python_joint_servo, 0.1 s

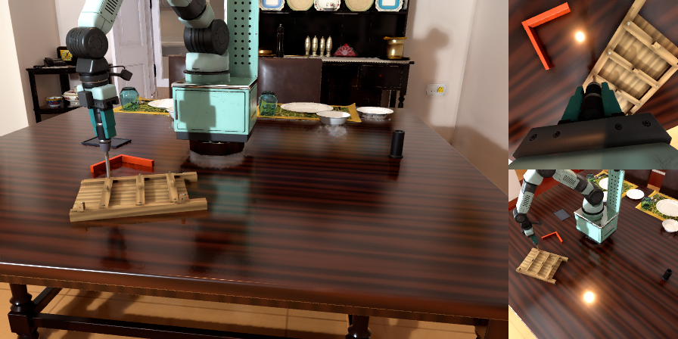R joints 21 42 -3 105 4 39 0, 418 -206 155, -10 5 -99, 44 90 0, 31. Camera 1436 313 429, -94 -12 -33, -13 99 1
arm.servo_j([0.362, 0.728, -0.054, 1.840, 0.069, 0.686, -0.005])
arm.gripper.move(0.031)

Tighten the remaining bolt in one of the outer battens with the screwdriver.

arm.servo_j([0.363, 0.740, -0.053, 1.838, 0.070, 0.677, -0.006])
arm.gripper.move(0.000)
